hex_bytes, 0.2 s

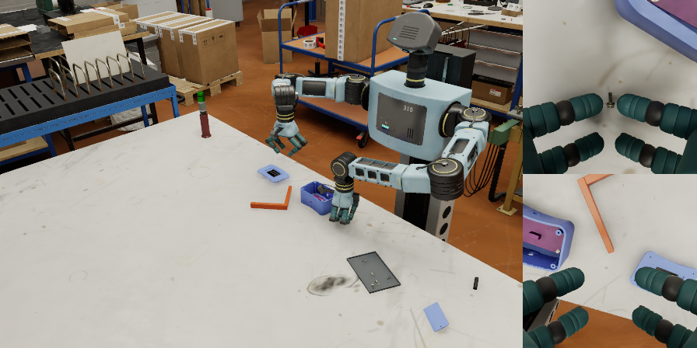R 45 764 1422, 0 100 -1, -85 1 53, 35, tips 19 -26 110, 19 26 110, -19 26 110, -19 -25 110. L 222 929 1226, 2 100 -1, 50 0 87, 9, tips 19 13 109, 19 -13 109, -19 -12 109, -19 12 109. Base. Camera 929, -3 51 86, 100 6 0

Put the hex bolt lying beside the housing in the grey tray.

800800800800800800AF18008008008008008008008008008008008007FA7FA833800800800EBB800800800800800800800800800800800800800800800
